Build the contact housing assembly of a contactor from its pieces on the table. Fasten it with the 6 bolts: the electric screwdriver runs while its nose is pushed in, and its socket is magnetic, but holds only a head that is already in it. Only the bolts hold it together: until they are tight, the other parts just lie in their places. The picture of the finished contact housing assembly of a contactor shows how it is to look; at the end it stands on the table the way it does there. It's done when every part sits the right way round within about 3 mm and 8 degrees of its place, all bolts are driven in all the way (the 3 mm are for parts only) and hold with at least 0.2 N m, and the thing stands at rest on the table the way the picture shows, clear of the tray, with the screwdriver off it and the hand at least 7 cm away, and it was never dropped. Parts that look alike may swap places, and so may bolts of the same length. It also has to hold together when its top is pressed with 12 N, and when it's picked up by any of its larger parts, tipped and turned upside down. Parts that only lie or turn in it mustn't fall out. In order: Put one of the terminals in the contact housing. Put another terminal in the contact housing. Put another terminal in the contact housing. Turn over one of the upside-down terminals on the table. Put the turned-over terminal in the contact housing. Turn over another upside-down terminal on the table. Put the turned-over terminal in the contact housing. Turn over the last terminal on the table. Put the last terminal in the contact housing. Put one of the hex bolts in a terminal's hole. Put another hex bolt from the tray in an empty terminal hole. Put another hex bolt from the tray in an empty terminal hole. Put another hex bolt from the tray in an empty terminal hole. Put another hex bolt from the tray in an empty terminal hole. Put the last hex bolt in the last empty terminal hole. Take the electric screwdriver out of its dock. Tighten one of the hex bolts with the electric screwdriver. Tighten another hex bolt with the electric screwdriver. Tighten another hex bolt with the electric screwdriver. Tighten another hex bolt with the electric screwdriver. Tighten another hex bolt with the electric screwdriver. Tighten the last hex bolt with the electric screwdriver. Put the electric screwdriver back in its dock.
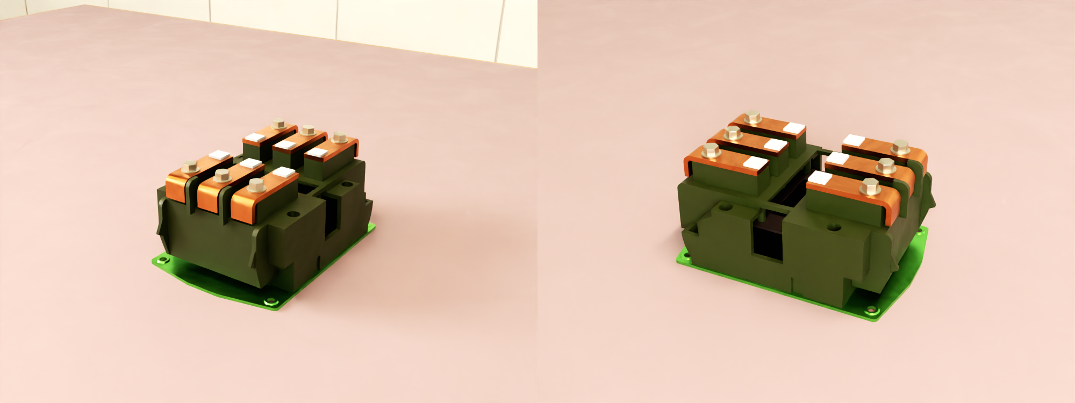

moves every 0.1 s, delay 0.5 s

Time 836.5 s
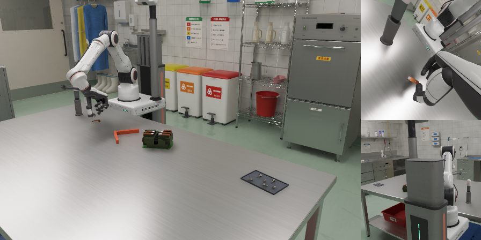C518 R379638678518598494532500595016t524540654i524593657m509562605r486557593l470555585e388531739

Rt500500499i500498499m500500499
Rt500502499i501496499m500500496r500500496l500501497
Rt500504498i501494498m500499495l501501496
Rm500500495r500500496
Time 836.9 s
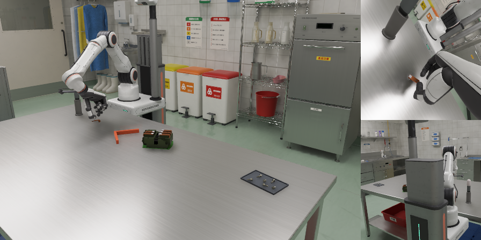C518 R379639678523597493531500595010t525544654i525588656m509562605r486557593l470555585e387531739

Rt500500501i499503501m499500503r500500503l500500502
Ri499505502m499500503r500500503
hold
Rm500500502r500500502l500499502
Rm500500502
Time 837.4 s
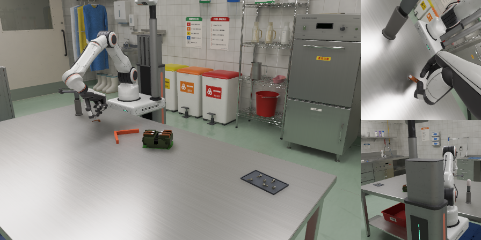C518 R379639678522597493531500595003t525547653i526583655m509562601r486557590l470556581e387531739

hold
hold
hold
hold
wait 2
